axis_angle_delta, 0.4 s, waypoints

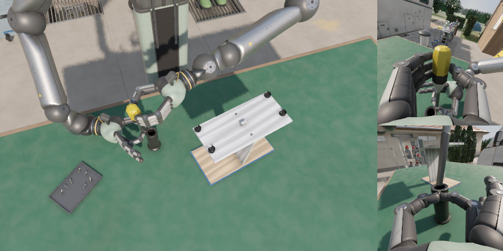R 434 -218 852, 46 89 2, 89 -46 -1, 0, tips 0 -9 128, 23 88 139, 0 4 130, -23 89 139. L 460 -227 1021, 29 -95 -14, -94 -31 15, 27, tips 0 24 144, 23 -21 146, 0 -20 146, -23 -21 147. Base. Camera 863 -233 1634, -46 18 -87, 33 94 2

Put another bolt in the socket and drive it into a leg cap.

right position: 0.1 0.2 0.0; thumb: 0.0 0.3 -0.3; index: 0.0 -0.1 0.1; middle: 0.0 -0.3 -0.1; ring: 0.0 -0.2 0.1
left position: 0.0 0.0 -1.2; rotation: -0.37 -0.87 -0.33 0.1; gripper: 1.2; thumb: 0.0 -2.5 -1.0; index: 0.0 1.3 -0.4; middle: 0.0 1.5 -0.6; ring: 0.0 1.6 -0.5
base: 0.0 0.0 0.0
